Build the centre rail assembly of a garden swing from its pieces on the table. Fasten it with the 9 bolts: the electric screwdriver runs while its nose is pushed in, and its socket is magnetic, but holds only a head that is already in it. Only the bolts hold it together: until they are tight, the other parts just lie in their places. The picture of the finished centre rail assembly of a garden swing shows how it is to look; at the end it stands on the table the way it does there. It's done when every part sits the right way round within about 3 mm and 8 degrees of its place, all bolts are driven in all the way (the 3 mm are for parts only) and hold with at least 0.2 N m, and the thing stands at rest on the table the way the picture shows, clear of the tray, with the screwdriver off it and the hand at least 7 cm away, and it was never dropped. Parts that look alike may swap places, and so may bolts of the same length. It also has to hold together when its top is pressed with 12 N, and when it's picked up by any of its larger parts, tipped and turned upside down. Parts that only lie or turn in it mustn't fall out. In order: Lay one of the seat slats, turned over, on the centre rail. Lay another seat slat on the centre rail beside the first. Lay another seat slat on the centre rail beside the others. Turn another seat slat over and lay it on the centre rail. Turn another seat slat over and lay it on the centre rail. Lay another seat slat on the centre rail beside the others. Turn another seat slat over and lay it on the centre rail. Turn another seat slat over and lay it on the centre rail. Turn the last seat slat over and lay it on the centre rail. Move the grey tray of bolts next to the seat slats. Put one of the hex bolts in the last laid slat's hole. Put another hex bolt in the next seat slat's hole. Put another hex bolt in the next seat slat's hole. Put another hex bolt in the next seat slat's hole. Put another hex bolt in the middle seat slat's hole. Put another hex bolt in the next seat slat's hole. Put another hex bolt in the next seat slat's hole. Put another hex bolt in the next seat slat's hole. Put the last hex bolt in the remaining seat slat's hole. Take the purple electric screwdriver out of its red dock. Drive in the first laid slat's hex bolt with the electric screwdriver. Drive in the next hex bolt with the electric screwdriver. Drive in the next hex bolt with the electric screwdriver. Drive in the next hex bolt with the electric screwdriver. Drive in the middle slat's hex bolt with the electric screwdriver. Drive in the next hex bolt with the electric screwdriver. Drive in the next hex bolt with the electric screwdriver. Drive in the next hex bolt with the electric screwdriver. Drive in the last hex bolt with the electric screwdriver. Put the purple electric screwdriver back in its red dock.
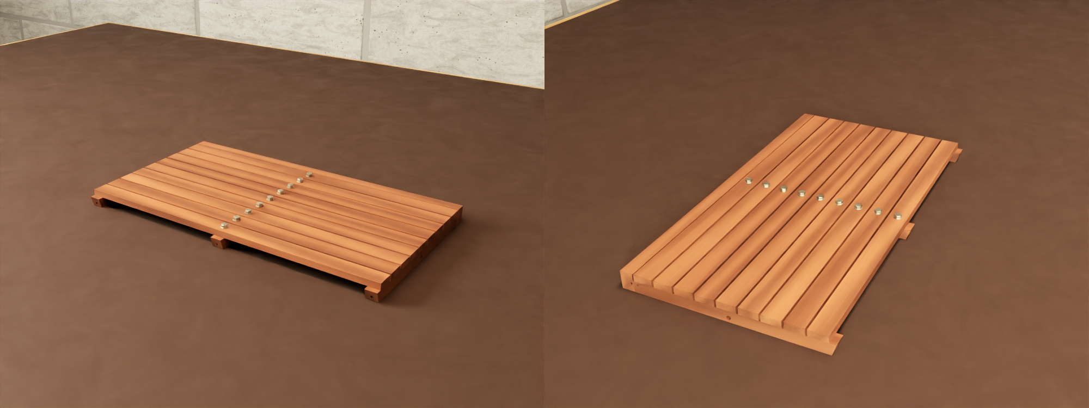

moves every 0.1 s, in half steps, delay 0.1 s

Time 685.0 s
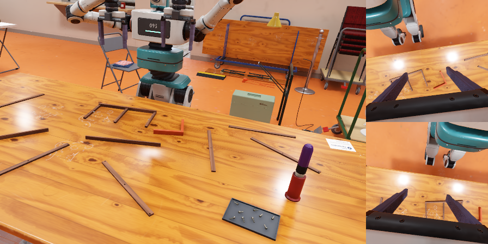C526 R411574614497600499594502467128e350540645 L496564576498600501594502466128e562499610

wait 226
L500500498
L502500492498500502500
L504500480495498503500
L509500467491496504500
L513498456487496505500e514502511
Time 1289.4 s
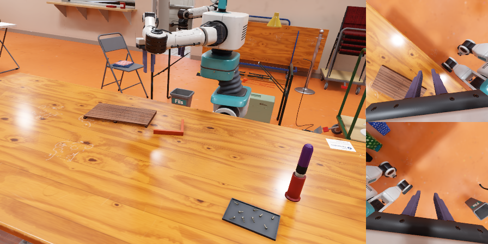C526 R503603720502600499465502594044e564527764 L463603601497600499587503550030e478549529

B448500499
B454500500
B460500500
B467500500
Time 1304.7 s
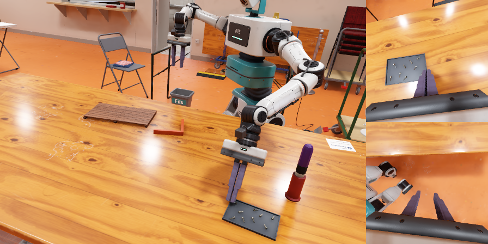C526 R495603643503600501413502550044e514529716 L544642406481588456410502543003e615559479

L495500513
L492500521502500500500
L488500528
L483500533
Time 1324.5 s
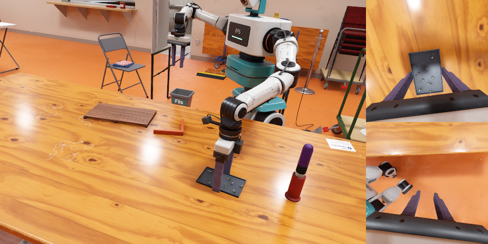C526 R495603643503600501413502550044e514529716 L542645432498600498544502590096e595561482

L502476502
L500462500
L497448504500498502500
L498450510
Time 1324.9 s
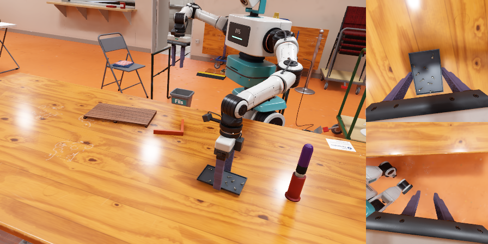C526 R495603643503600501413502550044e514529716 L543642432499600498545502589096e597560481

L498458520500496500500
L497468536500494500500
L494472548500492500500
L495480562500488500500
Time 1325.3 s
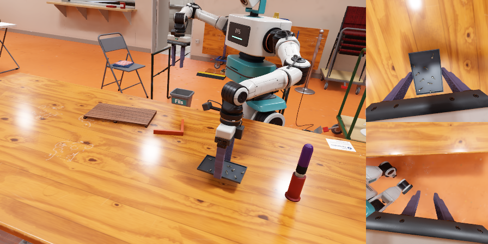C526 R495603643503600501413502550044e514529716 L542634437498600498542503591096e602557480

L497484573500486500500
L497488575502488500500
L495488574502488500500e521490498
L495490574502486500500
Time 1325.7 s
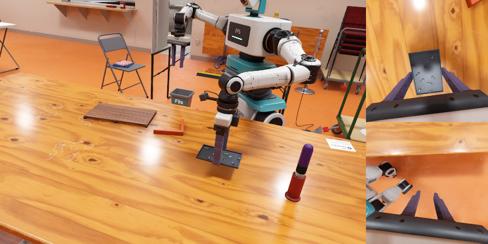C526 R495603643503600501413502550044e514529716 L541631452499600497533503594096e610555479

L497492575502486500500
L497492575502488500500
L494488576500488500500
L496488579500486500500
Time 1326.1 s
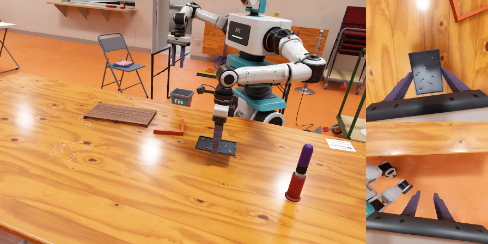C526 R495603643503600501413502550044e513528716 L540631466499600498523503597096e613554478

L494490578502486500500
L494490576502488500500
L496490579502488500500
L498488579500486500500e482498498
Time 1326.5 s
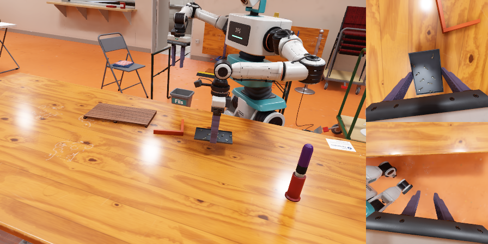C526 R495603643503600501413502550044e513528716 L538629486499600497512503599096e613555479

L496486577500488498500
L497484575502488498500
L496486571502488500500
L500492561500490500500
